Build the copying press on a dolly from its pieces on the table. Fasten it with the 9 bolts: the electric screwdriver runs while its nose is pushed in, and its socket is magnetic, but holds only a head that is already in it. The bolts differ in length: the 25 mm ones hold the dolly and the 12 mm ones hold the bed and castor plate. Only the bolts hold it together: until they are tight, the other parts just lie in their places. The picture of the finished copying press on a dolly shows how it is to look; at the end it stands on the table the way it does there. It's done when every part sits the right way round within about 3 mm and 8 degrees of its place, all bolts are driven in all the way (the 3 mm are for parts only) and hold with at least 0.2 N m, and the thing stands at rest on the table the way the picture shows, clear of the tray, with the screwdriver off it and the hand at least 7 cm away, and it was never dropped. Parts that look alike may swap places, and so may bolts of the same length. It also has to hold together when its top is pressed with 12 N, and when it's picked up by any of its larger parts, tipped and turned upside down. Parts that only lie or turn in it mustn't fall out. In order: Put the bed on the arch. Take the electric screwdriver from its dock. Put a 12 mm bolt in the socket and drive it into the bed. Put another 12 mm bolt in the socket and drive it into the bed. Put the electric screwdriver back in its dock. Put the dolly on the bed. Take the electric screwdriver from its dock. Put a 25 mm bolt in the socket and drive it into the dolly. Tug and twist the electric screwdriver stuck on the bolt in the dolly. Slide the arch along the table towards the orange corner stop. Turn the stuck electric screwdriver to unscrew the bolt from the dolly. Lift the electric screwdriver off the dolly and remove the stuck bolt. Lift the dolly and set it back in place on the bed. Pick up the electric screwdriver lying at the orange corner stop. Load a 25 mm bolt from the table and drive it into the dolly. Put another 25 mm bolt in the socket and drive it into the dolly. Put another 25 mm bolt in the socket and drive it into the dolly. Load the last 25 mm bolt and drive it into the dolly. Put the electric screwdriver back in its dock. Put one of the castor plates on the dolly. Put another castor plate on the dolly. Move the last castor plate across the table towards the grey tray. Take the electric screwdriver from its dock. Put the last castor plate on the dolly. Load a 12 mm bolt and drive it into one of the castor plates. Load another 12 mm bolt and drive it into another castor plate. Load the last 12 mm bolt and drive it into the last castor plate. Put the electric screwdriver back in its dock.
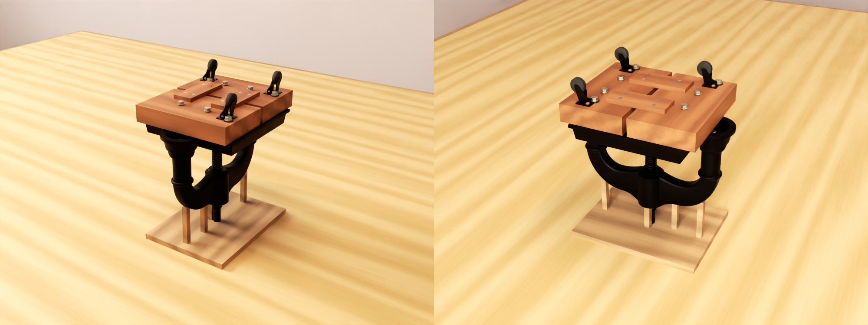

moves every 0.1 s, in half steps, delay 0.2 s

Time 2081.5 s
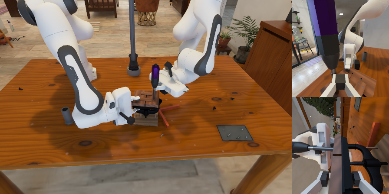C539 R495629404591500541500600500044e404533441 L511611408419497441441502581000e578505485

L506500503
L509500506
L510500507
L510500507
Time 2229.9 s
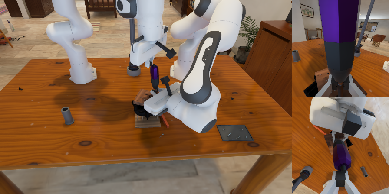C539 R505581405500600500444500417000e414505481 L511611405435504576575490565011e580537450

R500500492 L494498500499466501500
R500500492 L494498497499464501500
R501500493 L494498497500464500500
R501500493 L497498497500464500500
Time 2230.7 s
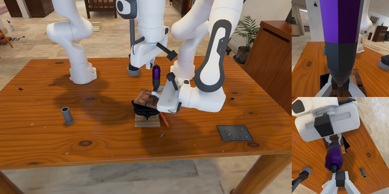C539 R505580401500600500444500417000e415506478 L510611404405504532531490595010e583521463

R506502494 L503498500500464500500
R504500493 L501498499501466499500
R504498493 L501498499501464499500
R507500493 L501500501503464500500
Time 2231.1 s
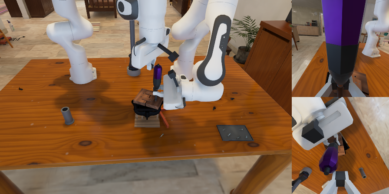C539 R506581400500600501444500417000e416507477 L510610403400504504504492600010e582514471

R508500494 L504500501503464500500
R507500496 L504500501504466499500
R506500497 L503500503504466499500
R504502496 L501500501503464500500
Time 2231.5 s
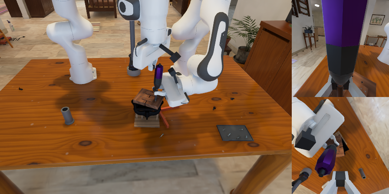C539 R508580399500600500444500417000e417508475 L510610402403503476476492597010e579509477

R506500494 L501502501503466500500
R506498497 L503502503504474499500
R506500500 L503500503504484499500
L501500504503490500500
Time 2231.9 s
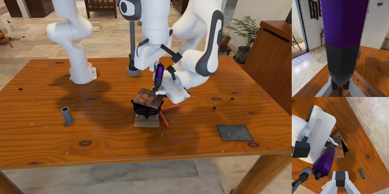C539 R509580398500600500444500417000e418509474 L511610402412503452452492588010e575506483

hold
L500502503
hold
hold
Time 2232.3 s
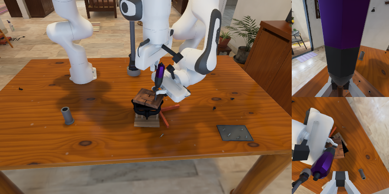C539 R510581398500600500444500417000e418510473 L511610402415504447447492584011e573505486

hold
hold
hold
hold
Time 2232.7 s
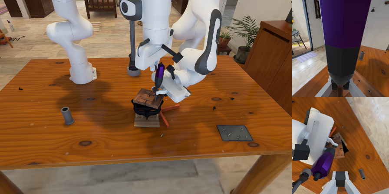C539 R510581398500600500444500417000e418509474 L511610402415504447447492585011e573505485

hold
hold
hold
hold
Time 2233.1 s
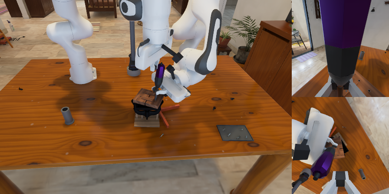C539 R510581398500600500444500417000e418509474 L511610402415504448447491585010e573505485

hold
hold
hold
hold
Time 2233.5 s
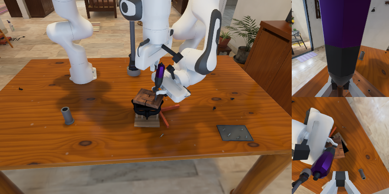C539 R510581398500600500444500417000e418509474 L511610402415504448448492585010e573505485

hold
hold
hold
hold
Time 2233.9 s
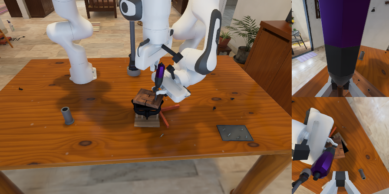C539 R510581398500600500444500417000e418509474 L511611402415504447447491584010e573505485

hold
hold
hold
hold
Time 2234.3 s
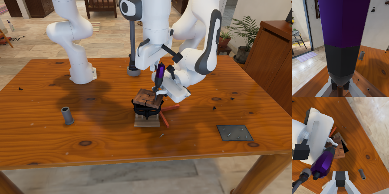C539 R510581398500600500444500417000e418509474 L511611402416504447446492584010e573505485

hold
hold
hold
hold
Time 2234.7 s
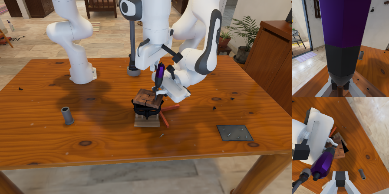C539 R510581398500600500444500417000e418509474 L511610402415504448448491585010e573505485

hold
hold
hold
hold
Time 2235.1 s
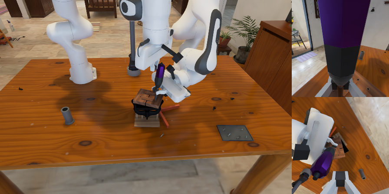C539 R510581398500600500444500417000e418509474 L511611402415504448447491585010e573505485

hold
hold
hold
hold
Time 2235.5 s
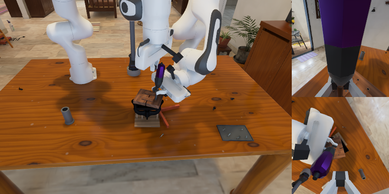C539 R510581398500600500444500417000e418509474 L511611402415504448447491585010e573505485

hold
hold
hold
hold
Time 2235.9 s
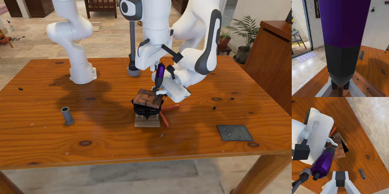C539 R510581398500600500444500417000e418509474 L511611402415504448448491585010e573505485

hold
hold
hold
hold
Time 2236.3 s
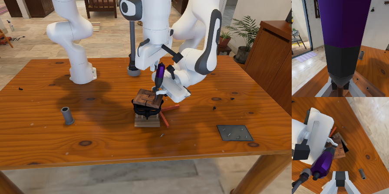C539 R510581398500600500444500417000e418509474 L511611402415504447447492585010e573505485

hold
hold
hold
hold
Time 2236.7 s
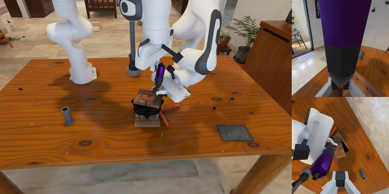C539 R510581398500600500444500417000e418509474 L511611402415504447447491585010e573505485

R501500499
R506498497
R508500497
hold
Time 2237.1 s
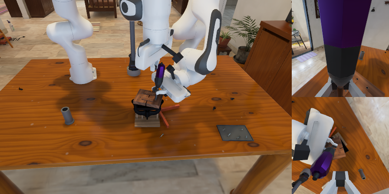C539 R510580397500600500444500417000e418510473 L511611402415504447447492585010e573505485

L499498501501502501523
R501498499
L499498501503502500500
hold
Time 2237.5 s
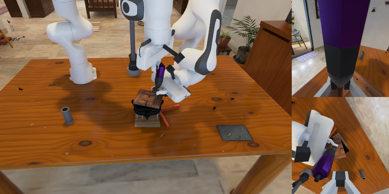C539 R511580397500600500444500417000e419510473 L511610402415504447447491584028e573505485

hold
hold
L500500500500508500500
L501500501499520501500
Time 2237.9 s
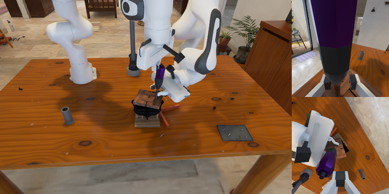C539 R511580397500600500444500417000e419510473 L511610402415504448447491585033e573505486

L501500501497534503500
L501500501496550504500e542528454
L504500501496560504500
L506500503496562504500
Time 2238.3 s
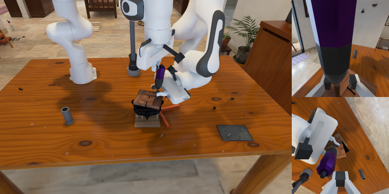C539 R511580397500600500444500417000e419510473 L511610403405502470470492595033e578508480

L503500506494562503500
L501500504494564503500
L501500504496564504500
L503502503496564504500
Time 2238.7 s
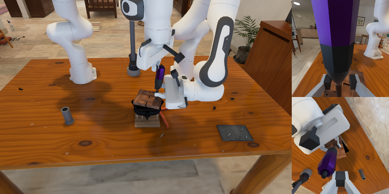C539 R511580397500600500444500417000e419510473 L512610404401500516516495599033e585517468

L503502503496562504500
L500500506496562504500
L501500504497564506494
L503500503497564506500
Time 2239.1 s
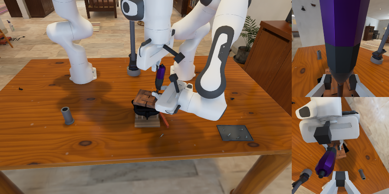C539 R511580397500600500444500417000e419510473 L512610404416498553554498584033e586527458

L503502503499556504500
L501500501497544503500
L500500503500528503500
L499498501500512503500
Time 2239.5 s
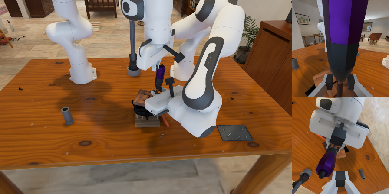C539 R511580397500600500444500417000e419510473 L513611405446498584584501554027e582542447

L500500500501504501472
hold
L499500501500500500500
hold
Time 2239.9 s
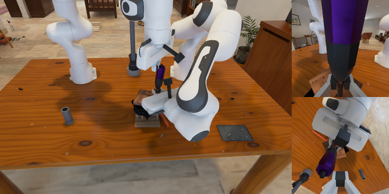C539 R511580397500600500444500417000e419510473 L513610405454498589589502547011e579547445

L501498499500496500500
R503500500 L501498496500488500500
R506500500 L500498497499478499500
R507502499 L500498497499468499500
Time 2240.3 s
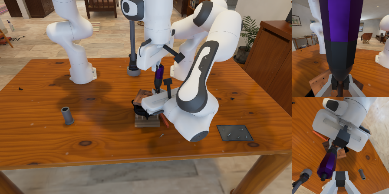C539 R511580397500600500444500417000e419510472 L513611405451497587587502549011e580546445

R507502499 L499498499499462499500
R508500500 L500496497499462499500
R508498500 L503496497499464499500
R508500500 L504496496500462497500
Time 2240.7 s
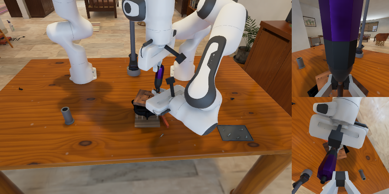C539 R513580397500600500444500417000e420511472 L512611405431497572572503569011e584537450

R508500500 L504498496499464496500
R507500501 L504498496499464496500
R507500501 L501498499500462497500
R509502503 L503498497500462497500
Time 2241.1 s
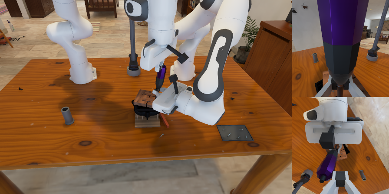C539 R514580397500600500444500417000e421512471 L512610405414497551551503586011e586528457

R509500503 L504500499500462497500
R507498501 L506500497503462497500
R507498501 L504500499503462497500
R509500503 L504500499503464497500
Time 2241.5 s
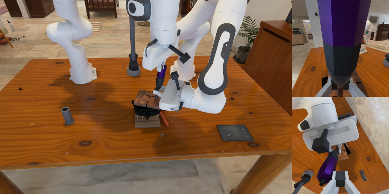C539 R516580397500600500444500417000e421513470 L512610405404497529529503596011e587522463

R509500503 L506500500503464497500
R507500504 L506500500503464497500
R506500506 L503500500503462497500
R506500506 L501500501504464499500
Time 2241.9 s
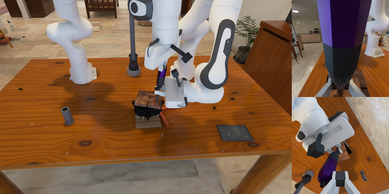C539 R518580398500600500444500417000e422513470 L512610404400497502502503600011e585516469

R506500506 L501500501506464497500
R507502507 L501502501504462499500
R507502507 L500502503504464499500
R507500507 L501502504504464499500
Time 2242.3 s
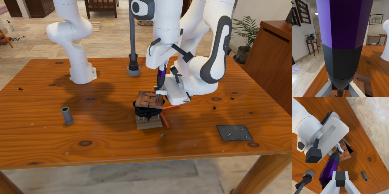C539 R519580399500600500444500417000e423513470 L512610403403496475475503597011e582511476

R503500506 L501502504506468500500
R503500506 L501504504506474500500
L500504506504484499500
L501504507
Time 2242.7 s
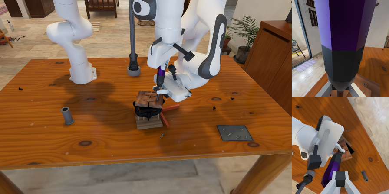C539 R520581400500600500444500417000e423513470 L512610403412496452452503588011e578507481

hold
hold
hold
hold
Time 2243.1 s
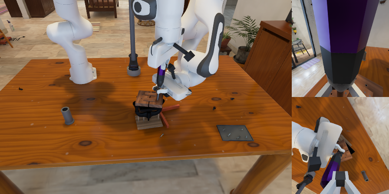C539 R520580401500600500444500417000e423513471 L512610403415497447447504585011e576506483

L500504506504498501500
hold
hold
hold
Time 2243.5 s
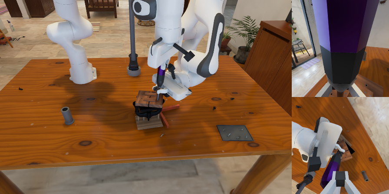C539 R520580401500600500444500417000e423513471 L512610403415497447447504585011e576506483

hold
hold
hold
hold
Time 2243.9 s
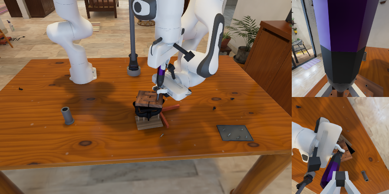C539 R520580401500600500444500417000e423513471 L512610403415497447447504585011e576506483

hold
hold
hold
hold
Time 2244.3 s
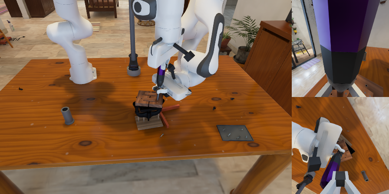C539 R520580401500600500444500417000e423513471 L512610403415497447447504585011e576506483

hold
hold
hold
hold
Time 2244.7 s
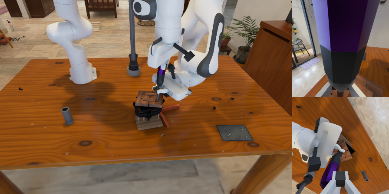C539 R520580401500600500444500417000e423513471 L512610403415497447447504585011e576506483

hold
hold
hold
hold
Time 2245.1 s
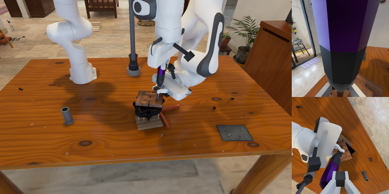C539 R520580401500600500444500417000e423513471 L512610403415497447447504585011e576506483

hold
hold
hold
hold
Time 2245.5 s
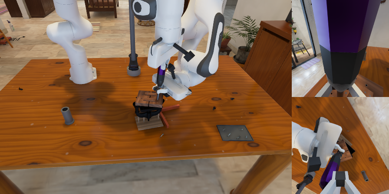C539 R520580401500600500444500417000e423513471 L512610403415497447447504585011e576506483

hold
hold
hold
hold
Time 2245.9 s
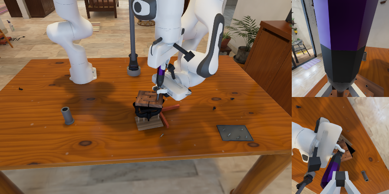C539 R520580401500600500444500417000e423513471 L512610403415496447447504585011e576506483

hold
hold
hold
hold
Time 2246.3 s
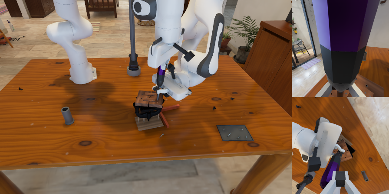C539 R520580401500600500444500417000e423513471 L512610403415497447447504585011e576506483

hold
hold
hold
hold
